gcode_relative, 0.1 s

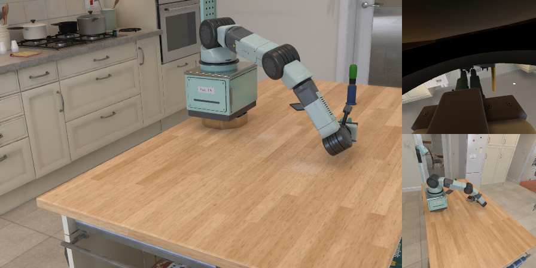R 515 -6 75, -15 99 -2, -99 -15 0, 10. Camera 955 -1665 642, -51 79 -34, 85 53 -4

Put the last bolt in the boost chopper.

G91 G1 X0.0 Y2.3 Z5.2 A-1.1 B0.0 C0.5 S10.5
